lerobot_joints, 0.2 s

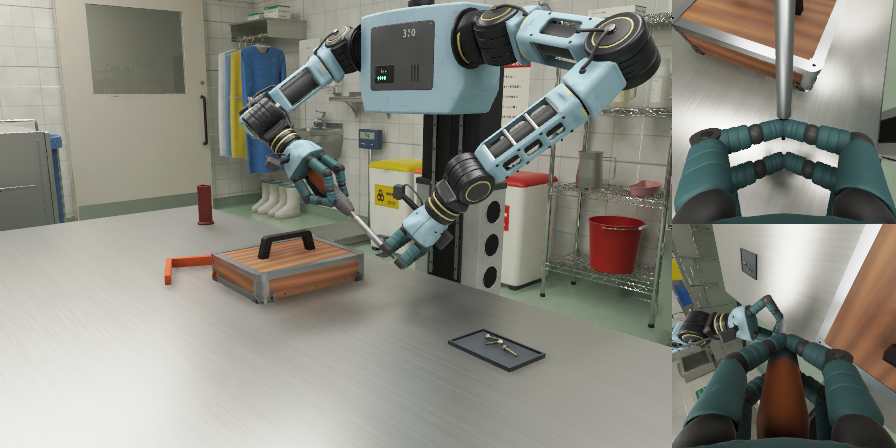R joints 50 25 -70 95 -87 62 -51, 380 91 172, -26 71 -65, 12 -65 -75, 0, tips 20 -3 129, 19 7 130, -19 5 130, -19 -6 129. L joints 57 80 -107 118 -81 17 -147, 339 207 56, 22 -60 -77, -94 -34 0, 0, tips 19 5 109, 19 -5 109, -19 -5 108, -19 6 108. Torso joints 746. Base. Camera 1092 961 366, -62 -76 -22, -77 63 -1
{"right_j1.pos": 49.6, "right_j2.pos": 24.5, "right_j3.pos": -69.6, "right_j4.pos": 94.9, "right_j5.pos": -86.6, "right_j6.pos": 62.2, "right_j7.pos": -50.5, "right_grip.pos": 0, "right_thumb_x.pos": 20.1, "right_thumb_y.pos": -2.6, "right_thumb_z.pos": 129.5, "right_index_x.pos": 18.6, "right_index_y.pos": 7.0, "right_index_z.pos": 129.9, "right_middle_x.pos": -18.6, "right_middle_y.pos": 4.8, "right_middle_z.pos": 130.0, "right_ring_x.pos": -18.6, "right_ring_y.pos": -5.9, "right_ring_z.pos": 129.5, "left_j1.pos": 57.3, "left_j2.pos": 80.1, "left_j3.pos": -107.2, "left_j4.pos": 118.1, "left_j5.pos": -80.6, "left_j6.pos": 17.4, "left_j7.pos": -146.9, "left_grip.pos": 0, "left_thumb_x.pos": 18.6, "left_thumb_y.pos": 4.5, "left_thumb_z.pos": 108.6, "left_index_x.pos": 18.6, "left_index_y.pos": -5.5, "left_index_z.pos": 108.7, "left_middle_x.pos": -18.6, "left_middle_y.pos": -5.0, "left_middle_z.pos": 108.2, "left_ring_x.pos": -18.6, "left_ring_y.pos": 5.6, "left_ring_z.pos": 108.3, "t1.pos": 746.3, "forward.pos": 0.0, "left.pos": 0.0, "turn_left.pos": 0.0}

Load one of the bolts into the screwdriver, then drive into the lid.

{"right_j1.pos": 49.5, "right_j2.pos": 24.6, "right_j3.pos": -69.7, "right_j4.pos": 94.8, "right_j5.pos": -86.1, "right_j6.pos": 62.0, "right_j7.pos": -40.1, "right_grip.pos": 0, "right_thumb_x.pos": 18.2, "right_thumb_y.pos": 19.4, "right_thumb_z.pos": 114.0, "right_index_x.pos": 18.6, "right_index_y.pos": -27.3, "right_index_z.pos": 104.6, "right_middle_x.pos": -18.6, "right_middle_y.pos": -26.8, "right_middle_z.pos": 105.3, "right_ring_x.pos": -18.6, "right_ring_y.pos": 25.7, "right_ring_z.pos": 105.9, "left_j1.pos": 57.4, "left_j2.pos": 80.0, "left_j3.pos": -107.2, "left_j4.pos": 118.2, "left_j5.pos": -81.0, "left_j6.pos": 17.5, "left_j7.pos": -146.4, "left_grip.pos": 0, "left_thumb_x.pos": 18.6, "left_thumb_y.pos": -0.4, "left_thumb_z.pos": 105.1, "left_index_x.pos": 18.6, "left_index_y.pos": 4.6, "left_index_z.pos": 100.2, "left_middle_x.pos": -18.6, "left_middle_y.pos": 3.8, "left_middle_z.pos": 101.8, "left_ring_x.pos": -18.6, "left_ring_y.pos": -3.3, "left_ring_z.pos": 101.9, "t1.pos": 746.4, "forward.pos": 0.0, "left.pos": 0.2, "turn_left.pos": 0.0}
